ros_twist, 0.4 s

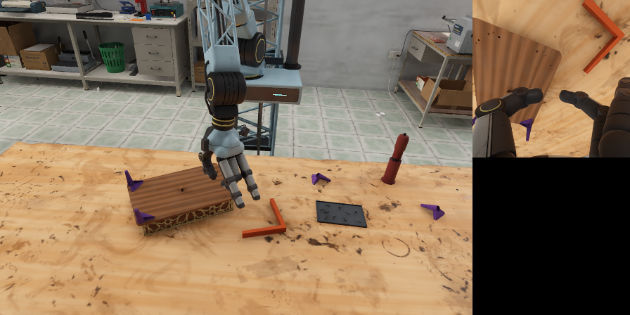R 646 -39 134, 8 -7 -99, 69 72 1, 28, tips 0 -26 158, 30 122 159, 0 24 160, -30 124 157. Camera 1359 60 702, -83 -6 -56, -8 100 2

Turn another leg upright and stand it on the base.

twist: {linear: {x: -0.109, y: 0.196, z: -0.011}, angular: {x: -0.06, y: -0.10, z: -0.45}}
gripper: {position: 0.028}
thumb: {thumb_x: 0.000, thumb_y: 0.000, thumb_z: 0.000}
index: {index_x: 0.000, index_y: 0.002, index_z: -0.003}
middle: {middle_x: 0.000, middle_y: 0.000, middle_z: 0.000}
ring: {ring_x: 0.000, ring_y: 0.000, ring_z: 0.000}
